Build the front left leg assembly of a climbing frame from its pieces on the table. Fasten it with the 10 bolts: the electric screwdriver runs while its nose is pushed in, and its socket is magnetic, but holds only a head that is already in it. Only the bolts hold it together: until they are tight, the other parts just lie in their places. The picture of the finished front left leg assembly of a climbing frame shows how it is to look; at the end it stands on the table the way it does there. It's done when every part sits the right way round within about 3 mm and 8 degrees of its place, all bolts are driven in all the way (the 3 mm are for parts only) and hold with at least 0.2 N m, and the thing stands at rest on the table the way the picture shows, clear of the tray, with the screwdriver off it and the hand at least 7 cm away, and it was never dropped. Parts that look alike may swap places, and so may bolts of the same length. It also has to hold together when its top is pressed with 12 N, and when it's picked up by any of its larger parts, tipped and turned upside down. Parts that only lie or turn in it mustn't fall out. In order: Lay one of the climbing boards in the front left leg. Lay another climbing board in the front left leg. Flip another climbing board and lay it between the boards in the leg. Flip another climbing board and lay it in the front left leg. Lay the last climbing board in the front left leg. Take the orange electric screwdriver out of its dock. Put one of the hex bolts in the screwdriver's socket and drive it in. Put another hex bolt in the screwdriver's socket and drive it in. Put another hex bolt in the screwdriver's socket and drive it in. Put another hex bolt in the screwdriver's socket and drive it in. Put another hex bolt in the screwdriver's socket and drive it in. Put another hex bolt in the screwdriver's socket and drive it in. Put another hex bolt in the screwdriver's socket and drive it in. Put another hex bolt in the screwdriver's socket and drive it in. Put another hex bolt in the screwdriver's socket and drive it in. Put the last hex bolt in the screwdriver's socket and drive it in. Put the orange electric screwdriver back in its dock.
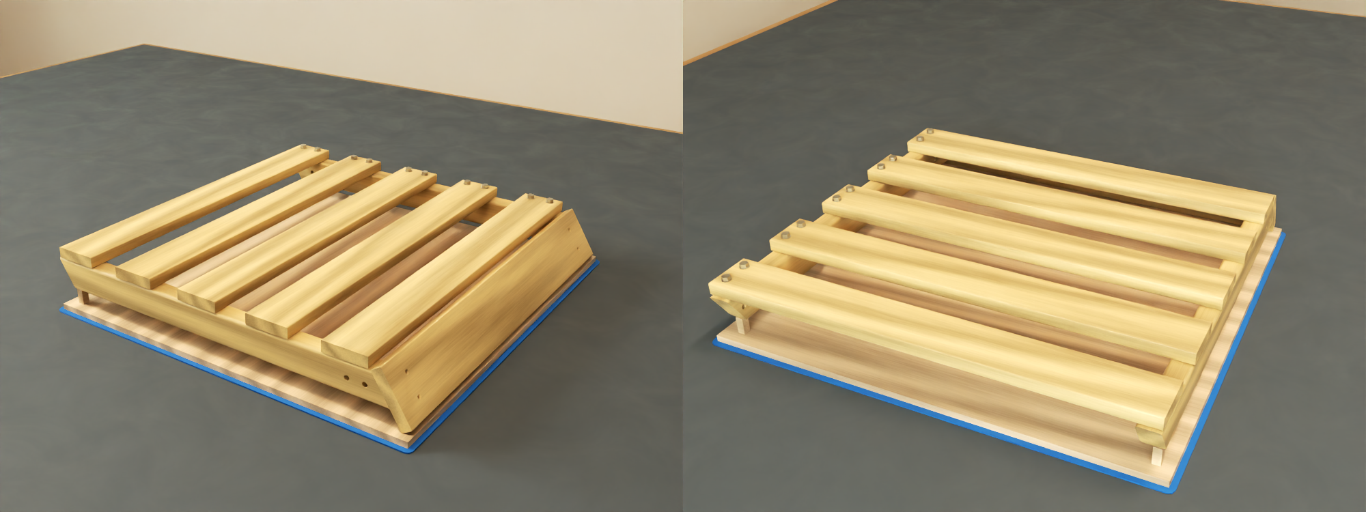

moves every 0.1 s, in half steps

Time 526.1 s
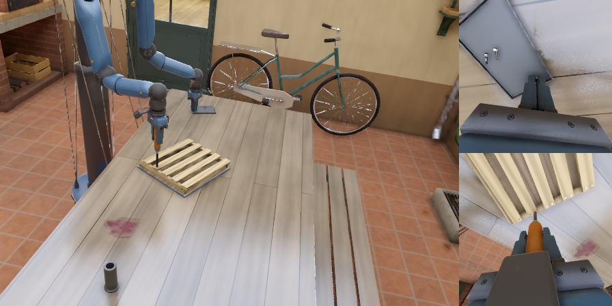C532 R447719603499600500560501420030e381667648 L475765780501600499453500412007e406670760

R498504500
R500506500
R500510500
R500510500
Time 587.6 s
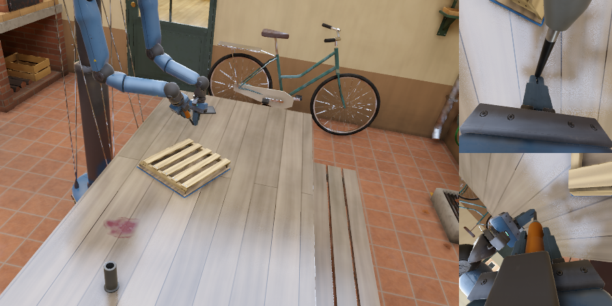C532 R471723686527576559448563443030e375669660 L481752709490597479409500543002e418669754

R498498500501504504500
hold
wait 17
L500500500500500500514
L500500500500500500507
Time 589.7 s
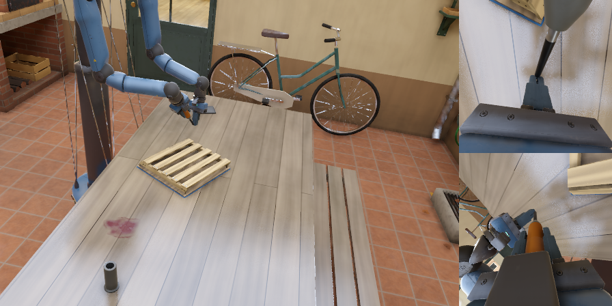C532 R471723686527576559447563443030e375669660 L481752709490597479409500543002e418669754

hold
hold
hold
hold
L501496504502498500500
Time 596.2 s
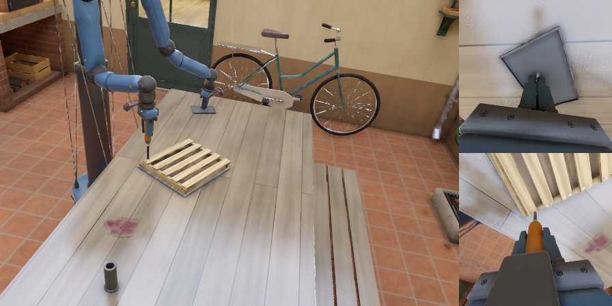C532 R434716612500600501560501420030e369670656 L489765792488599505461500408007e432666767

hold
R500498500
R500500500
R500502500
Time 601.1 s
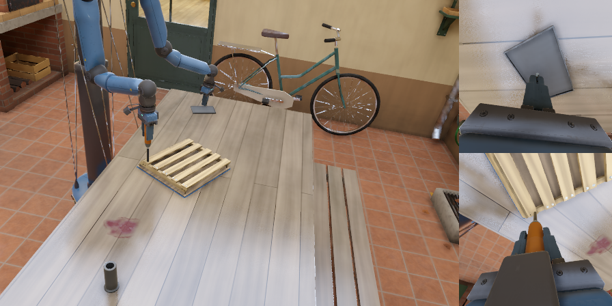C532 R434721612499600500560501420030e369670656 L489759792488599504460499409002e427668766

R498512500 L513484441485530497500
L512500421479540497500
L514504410477546497500
L512504405474550496500
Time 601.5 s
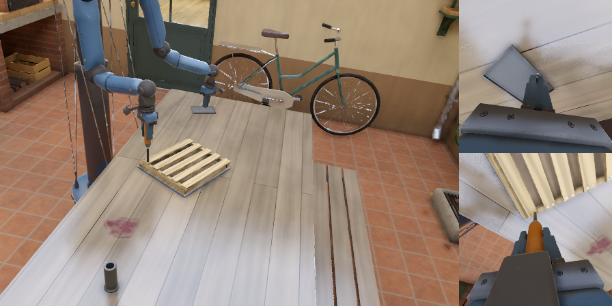C532 R434721612500600500560500420030e369670657 L492756776490599493435488425002e426668763

L507504402474550494500
R500510498500500500500 L499504402474550494500
L495502400474550494500
L493498401473548492500
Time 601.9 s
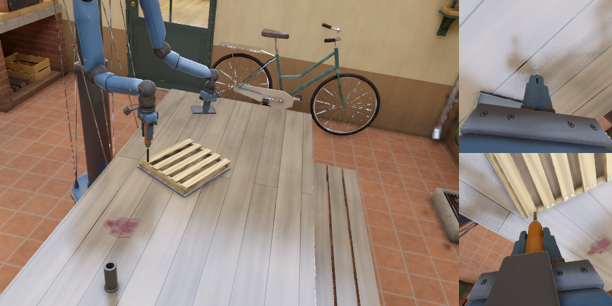C532 R434721612499600501560501420030e369670656 L492757754489597478411480458002e426668761

R500510500 L489496402471548490500
L483496403471548490500
L479494404473548490500
L475490405471548488500
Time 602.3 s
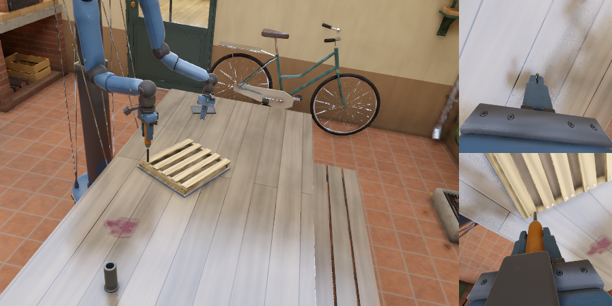C532 R434721612499600500560501420030e369670656 L490756736485593466402482492002e425668758

L472488406471546488500
L471488412472544488500
L471490423473540490500
L475492438478532493500
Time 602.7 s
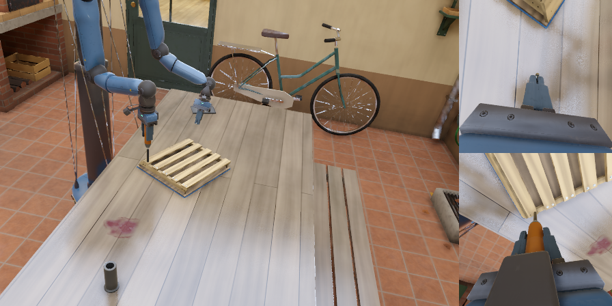C532 R434721612499600501560501420030e369670656 L483754714478585452405494532002e424668756

L482492457484522494500
L490494474491512496500
hold
hold
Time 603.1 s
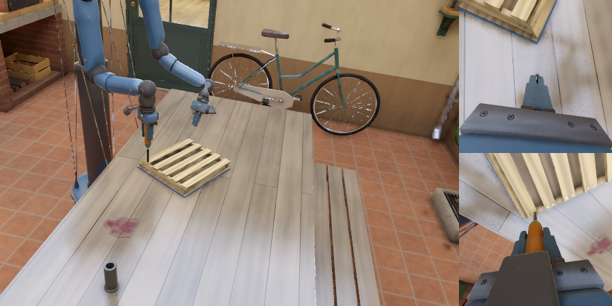C532 R434721612499600501560501420030e369670656 L480753708476582448409500542002e424668755

hold
hold
hold
hold
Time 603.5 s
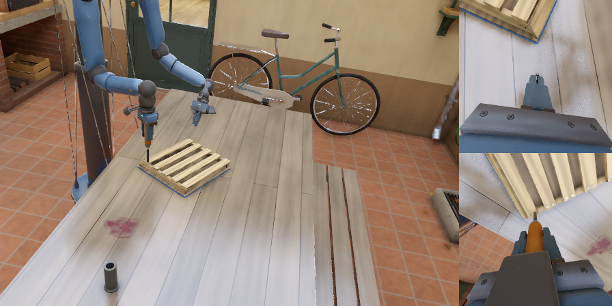C532 R434721612499600500560501420030e369670656 L480753708476582448409500542002e424668755

hold
hold
hold
hold
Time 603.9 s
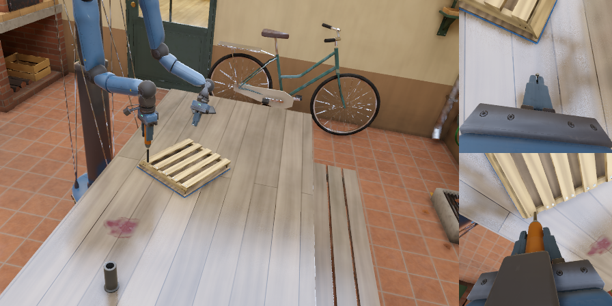C532 R434721612499600501560501420030e369670656 L480753708476582448409500542002e424668755

hold
hold
hold
hold
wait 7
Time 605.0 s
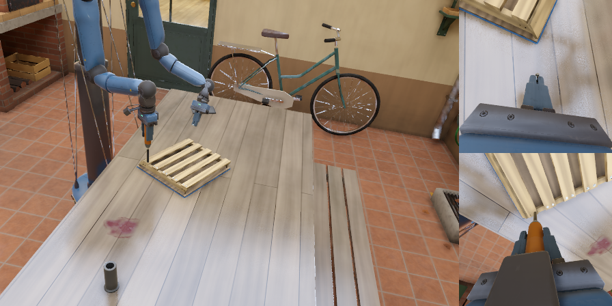C532 R434721612499600500560501420030e369670656 L480753708476582448409500542002e424668755

R500502500
R500496500
R500492500
R500488500
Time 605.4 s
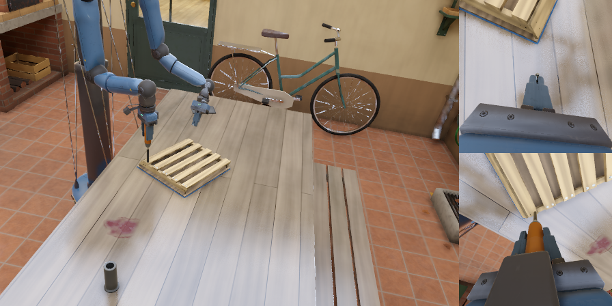C532 R434721612499600500560501420030e369670657 L481753708476582448409500542002e424668755

R500472500
R500460500
R498462500
R498468500
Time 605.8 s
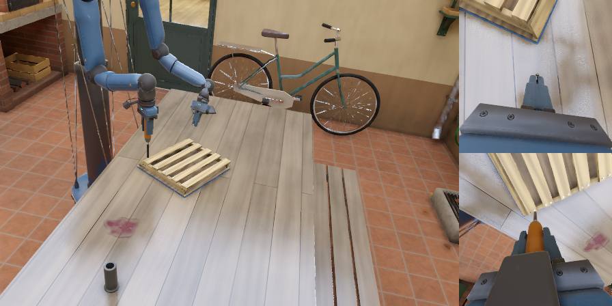C532 R434713612500600500560500420030e369670656 L481753708476582448409500542002e424668755

R500478500
R500486500
hold
hold
hold
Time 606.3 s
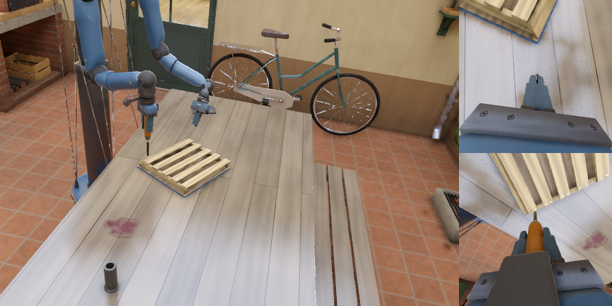C532 R434711612499600500560501420030e370670656 L481753708476582448409500542002e424668755

hold
hold
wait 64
R508500506501504498500
R518504516503512495500
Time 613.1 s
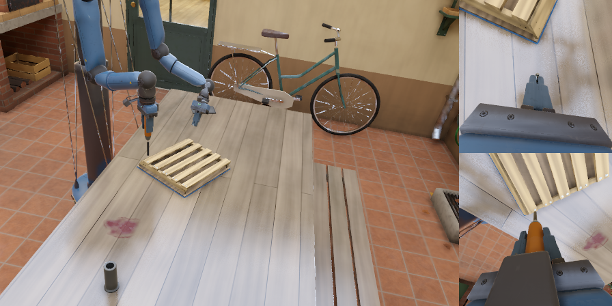C532 R435711613500600501559501419030e370670656 L481753708476582448409500542002e424668755

R530508532509522494500
R542510548512532491500
R548512554516536490500
R546512557519538491500
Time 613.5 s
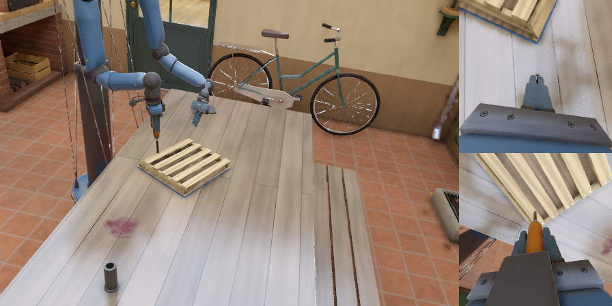C532 R443714622507599509540505409030e371670656 L481753708476582448409500542002e424668755

R542510558519538491500
R539510561519538493500
R535508562522538497500
R533506562524536498500
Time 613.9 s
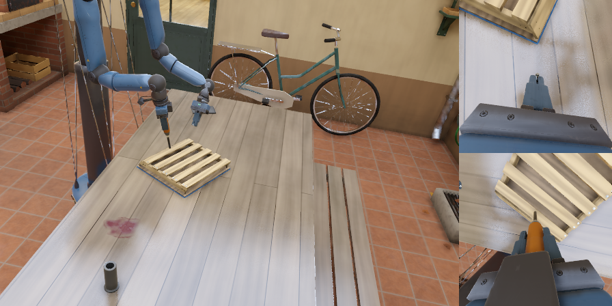C532 R453717635515597520513518402030e371670657 L481753708476582448409500542002e424668755

R531504561524536498500
R529504561523536501500
R527502561526536504500
R525500560526534506500
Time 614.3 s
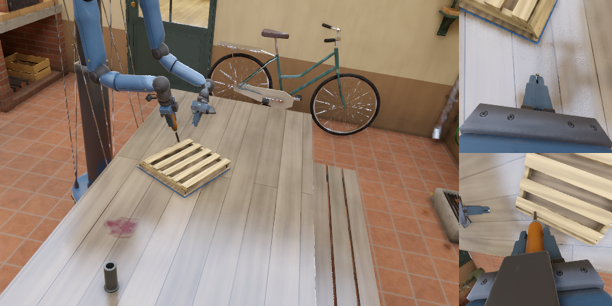C532 R459718648521592532486535407030e372670658 L481753708476582448409500542002e424668755

R522498558526534506500
R520498559527534508500
R518498559525532510500
R516498558526532512500
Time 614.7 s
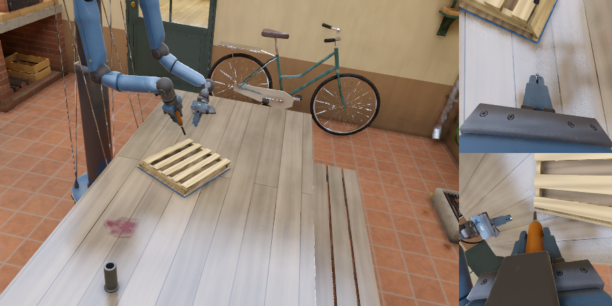C532 R464718661524587544461550422030e372670658 L481753708476582448409500542002e424668755

R513496556526532512500
R511496557526530514500
R509496553526528514500
R509496547524526515500
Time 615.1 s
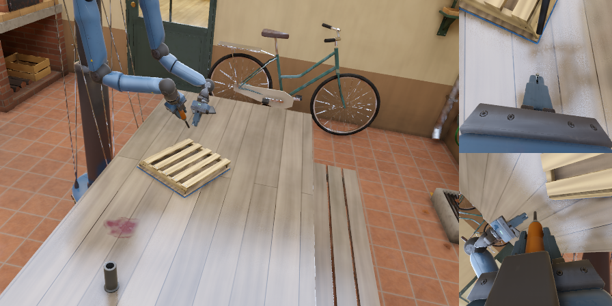C532 R467718673526580554440557445030e372670659 L481753708476582448409500542002e424668755

R507502539519520512500
R507506531512512507500
R505506521507506504500
R502502510502502501500
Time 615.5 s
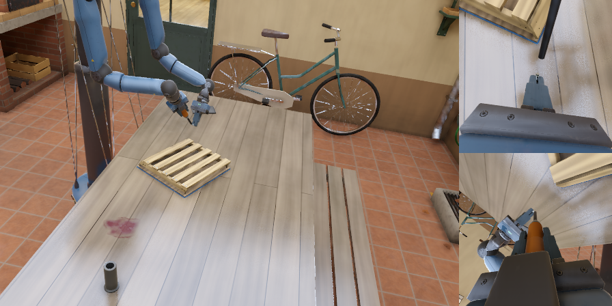C532 R468719681527576559430557457030e373669660 L481753708476582448409500542002e424668755

hold
hold
R498498499
hold
hold
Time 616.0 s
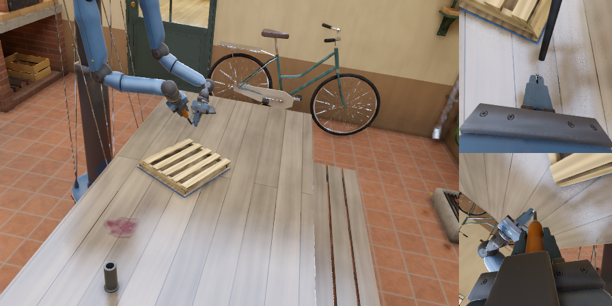C532 R468720681527576559430558457030e373669660 L481753708476582448409500542002e424668755

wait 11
R500498502
R505502511
R511508520
R509510519
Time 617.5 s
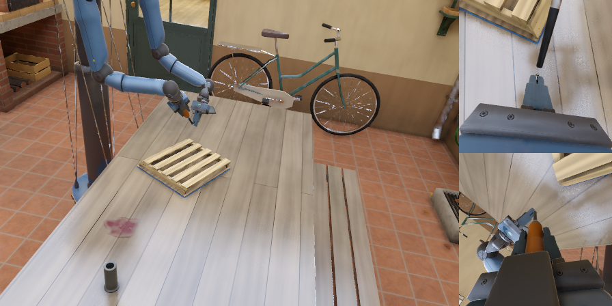C532 R470721683527576559430558457030e374669660 L481753708476582448409500542002e424668755

R505510513
R504508507
R501504506
R501500504
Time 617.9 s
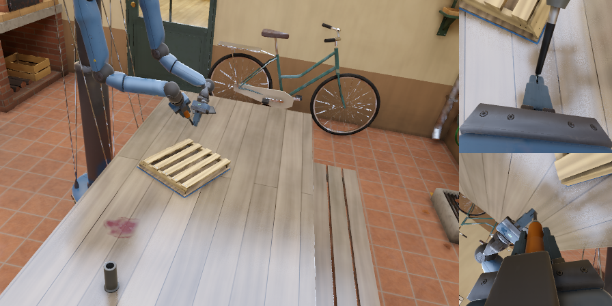C532 R471723685527576559430557457030e375669660 L481753708476582448409500542002e424668755

hold
R500500500
R498500500
hold
R500500498
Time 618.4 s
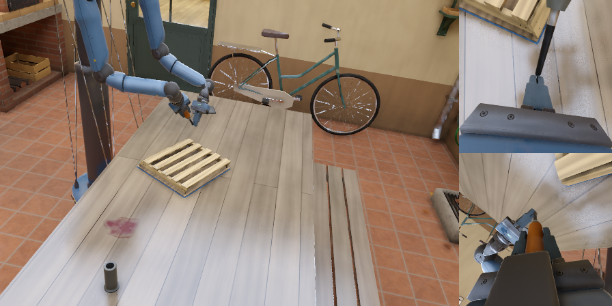C532 R471723686527576559430558457030e375669660 L481753708476582448409500542002e424668755

R502498500
R502496501
R500496502
R499498502
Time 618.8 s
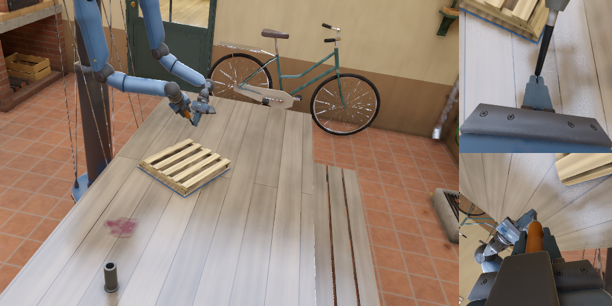C532 R471723686527576559430557457030e375669660 L481753708476582448409500542002e424668755

R496500501
R496500499502502500500 L498498500
R498500499503508505500
R500498500504510507500
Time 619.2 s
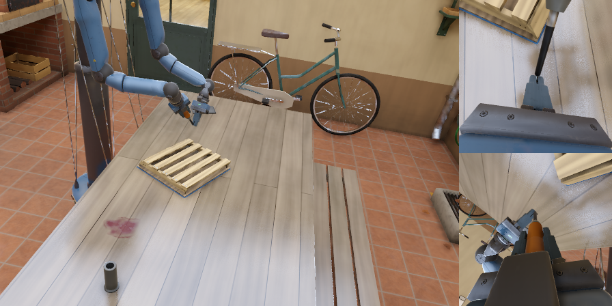C532 R470723686527576559428557460030e375669660 L480753708476582448409500542002e424668755

R502498500497494497500
R502498500492478483500
R500500500496488491500
R500498500501508504500
